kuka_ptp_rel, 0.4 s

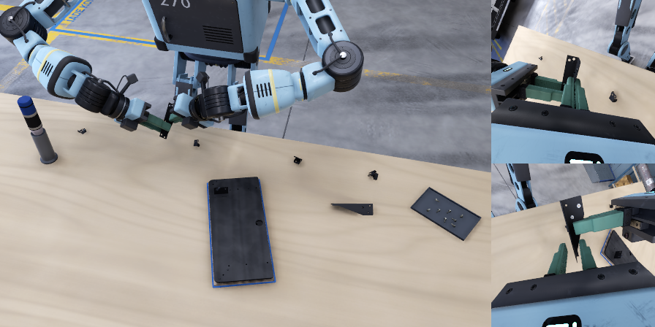R joints 80 37 -86 101 -71 52 56, 378 -16 90, -30 71 -64, 30 71 64, 24. L joints 86 39 -94 109 109 -44 62, 350 10 107, -29 -71 -64, -31 70 -65, 0. Torso joints 454. Base. Camera 1267 424 959, -67 -15 -72, -23 97 1

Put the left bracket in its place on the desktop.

R: PTP_REL {A1 0.83, A2 1.65, A3 0.92, A4 0.99, A5 1.20, A6 1.37, A7 -0.21}
L: GRIP(0.0)
